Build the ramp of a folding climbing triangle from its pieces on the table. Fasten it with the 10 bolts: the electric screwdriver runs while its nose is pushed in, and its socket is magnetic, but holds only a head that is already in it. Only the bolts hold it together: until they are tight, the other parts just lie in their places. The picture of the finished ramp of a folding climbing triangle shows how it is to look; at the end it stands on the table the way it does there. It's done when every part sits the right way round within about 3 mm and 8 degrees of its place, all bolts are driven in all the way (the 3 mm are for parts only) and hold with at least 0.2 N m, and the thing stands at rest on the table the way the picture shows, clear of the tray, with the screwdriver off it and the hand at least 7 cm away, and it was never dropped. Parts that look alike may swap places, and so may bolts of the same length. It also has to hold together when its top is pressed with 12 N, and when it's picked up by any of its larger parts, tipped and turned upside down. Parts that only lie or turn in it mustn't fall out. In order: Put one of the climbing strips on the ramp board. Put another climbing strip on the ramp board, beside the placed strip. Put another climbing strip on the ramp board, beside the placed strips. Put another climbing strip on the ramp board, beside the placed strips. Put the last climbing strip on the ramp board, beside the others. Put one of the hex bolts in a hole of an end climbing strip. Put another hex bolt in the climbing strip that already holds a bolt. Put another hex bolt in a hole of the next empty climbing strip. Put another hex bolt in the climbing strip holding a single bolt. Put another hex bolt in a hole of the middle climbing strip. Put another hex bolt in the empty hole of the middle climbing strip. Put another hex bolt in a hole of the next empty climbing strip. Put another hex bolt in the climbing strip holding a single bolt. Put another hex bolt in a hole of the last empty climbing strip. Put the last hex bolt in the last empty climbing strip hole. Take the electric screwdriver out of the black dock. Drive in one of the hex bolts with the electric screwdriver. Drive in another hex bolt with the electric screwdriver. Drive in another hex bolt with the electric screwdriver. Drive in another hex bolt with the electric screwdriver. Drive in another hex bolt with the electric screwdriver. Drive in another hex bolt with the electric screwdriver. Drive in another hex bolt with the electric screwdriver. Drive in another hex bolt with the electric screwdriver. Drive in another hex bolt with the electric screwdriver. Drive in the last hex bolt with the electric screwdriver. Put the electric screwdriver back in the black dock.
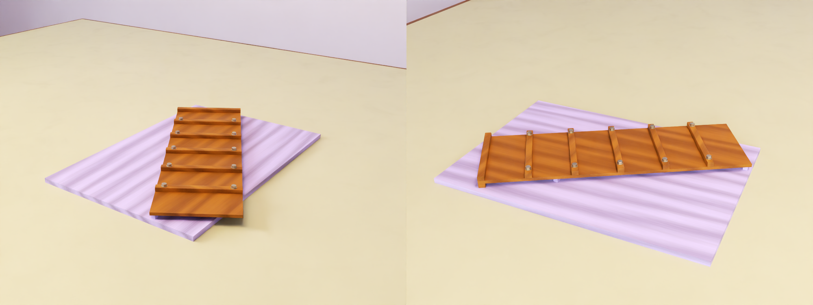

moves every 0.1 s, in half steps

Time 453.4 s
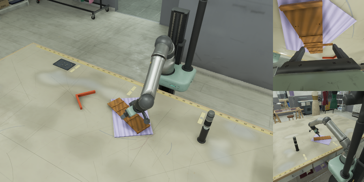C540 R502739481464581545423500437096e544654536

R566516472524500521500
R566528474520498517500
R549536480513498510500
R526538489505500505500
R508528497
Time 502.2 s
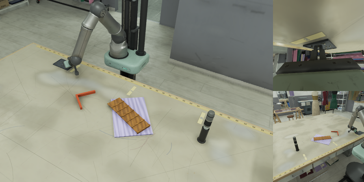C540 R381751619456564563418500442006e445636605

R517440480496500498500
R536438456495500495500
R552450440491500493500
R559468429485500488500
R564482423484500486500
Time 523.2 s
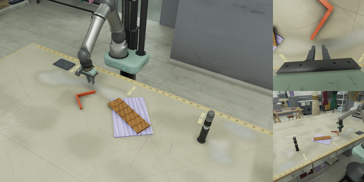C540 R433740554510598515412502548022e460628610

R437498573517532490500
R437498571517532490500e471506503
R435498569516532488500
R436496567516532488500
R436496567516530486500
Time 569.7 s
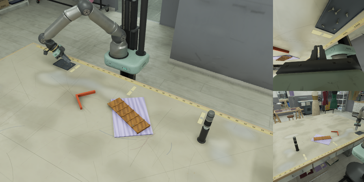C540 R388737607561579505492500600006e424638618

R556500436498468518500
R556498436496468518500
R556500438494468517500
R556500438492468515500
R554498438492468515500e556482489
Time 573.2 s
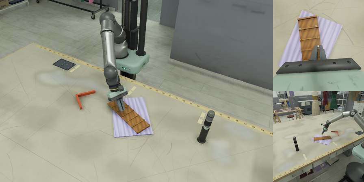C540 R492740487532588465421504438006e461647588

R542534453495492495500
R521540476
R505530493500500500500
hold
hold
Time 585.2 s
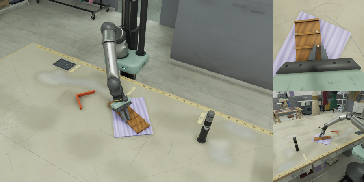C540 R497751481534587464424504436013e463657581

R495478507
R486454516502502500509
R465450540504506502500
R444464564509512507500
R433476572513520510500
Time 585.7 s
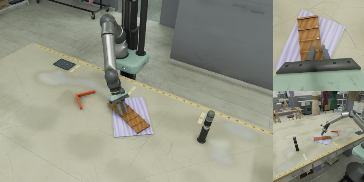C540 R490742490530589465420504440022e462646589

R435488575519524512500
R436494577521526513500
R437496575523528513500
R434498577523528513500
R438498577523528511500
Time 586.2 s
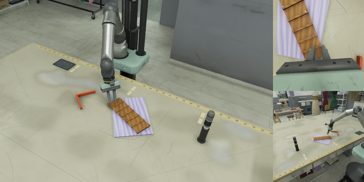C540 R472740510513596477408503462022e466634600

R436500577525528509500
R435502575525528507500
R431500574525528507500
R431496574526530505500
R433496572526528503500
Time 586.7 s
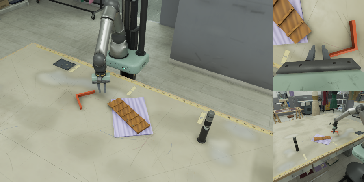C540 R454739531503600497401503489022e466630606

R433498572526528503500
R433500572526528501500
R431500570524528499500
R431500568524528499500
R435500571527528497500
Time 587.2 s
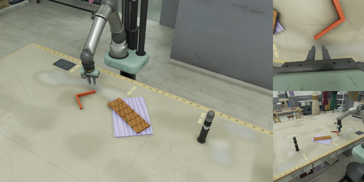C540 R435739551505598519401502516022e461629608

R437500571525528495500
R435500573523528495500e473510493
R437500573523526493500
R437500573523526491500
R435498573523528491500
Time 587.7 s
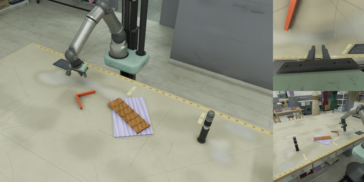C540 R418739571519591538409501542022e452632606

R435496573524528489500
R435496573522528487500
R433498574520528486500
R433498574520526486500
R433498572520526484500
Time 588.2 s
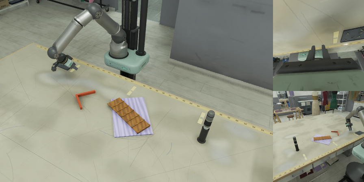C540 R399738591541578547424501565022e437640605

R433500570518526484500
R433506570516526484500
R435514569514522486500
R438524563509516491500
R458532545505508495500
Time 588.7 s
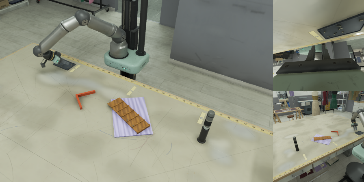C540 R381741610561565546440500580022e417653607

R479538526
R493526509
hold
hold
hold
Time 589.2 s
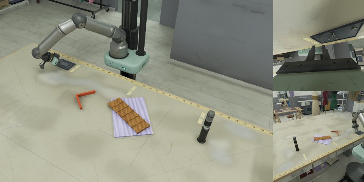C540 R378746613562564546440500580022e413657608

R500500500
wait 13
R500502500500502500490
R504512502500504500500
R505524505500508500500
R505528505500508500500
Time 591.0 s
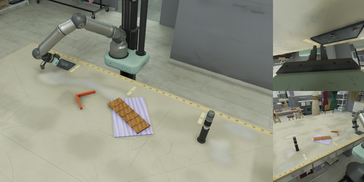C540 R379748613563564544443500582012e413658608

R502524504500506500500e495514493
R500518502
R500514500
R500510500
R500508500
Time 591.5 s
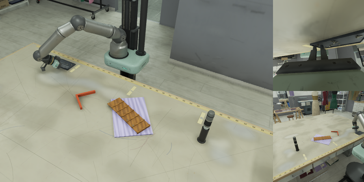C540 R379753614564564542445500584012e411661607

hold
R500502500
R500502500
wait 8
R500502500500500500488
hold
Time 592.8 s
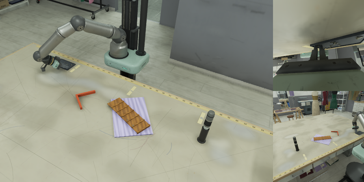C540 R379754614564564542445500584006e411661606

hold
hold
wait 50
R502492500
R504468498
R513446490500498502500
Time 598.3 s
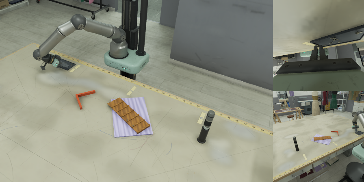C540 R380749614564564542445500584006e412659607

R536440470497492506500
R554444452493486509500
R566458441490480513500
R568474436488476515500
R570486434484474516500
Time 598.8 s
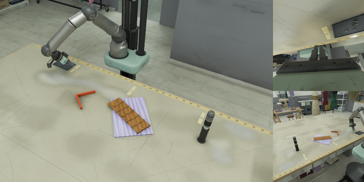C540 R396738599548575546431500573006e430642607

R570494434482472516500
R570496434482472514500
R571498432482472514500
R575500432480472514500
R577500433480472512500
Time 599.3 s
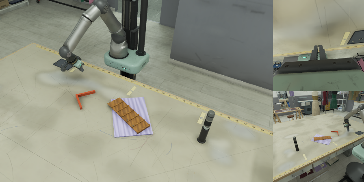C540 R416737581525588541414500551006e449631609

R574498434479474510500
R570498436479474510500
R570498436479472510500
R572500434477472507500
R574500434477472505500
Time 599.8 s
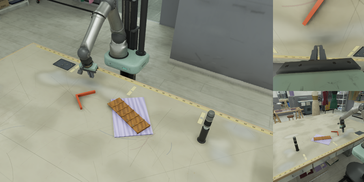C540 R436737563508596527404501527006e461626613

R574500434477472505500
R574500434477472503500
R570500436476472501500
R568502436476472501500
R568500436476474501500e527500497
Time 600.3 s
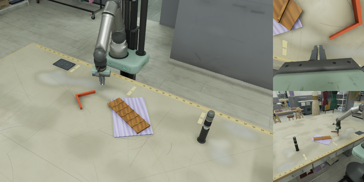C540 R456737545501600506400501500006e468625613

R570500436476474499500
R570500438476472497500
R570502438476472495500
R572500436476472495500
R572500436477472493500
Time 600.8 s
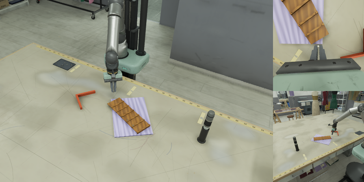C540 R476737527506599485404501474006e473626611

R570500436477472491500
R566500435477472491500
R566500435479472489500
R566502435479472489500
R566504433479474487500
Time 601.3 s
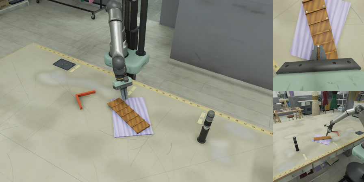C540 R495738510521593469414502449006e471632603

R570508434481474488500
R570514434483478488500
R566526437489484491500
R551536448495492495500
R530540469
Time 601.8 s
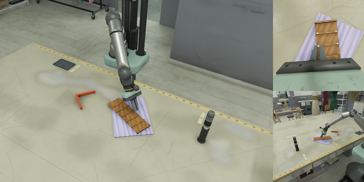C540 R512744494533587464423502436006e470644590

R511534489498500500500
R500518498
hold
hold
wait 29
R500502500
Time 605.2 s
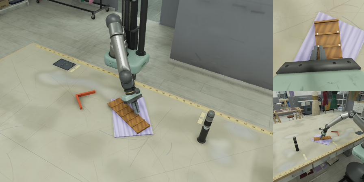C540 R512747493533587463423502436006e471647587

R500506502
R500508502
R500508502
R500506502
R500506502
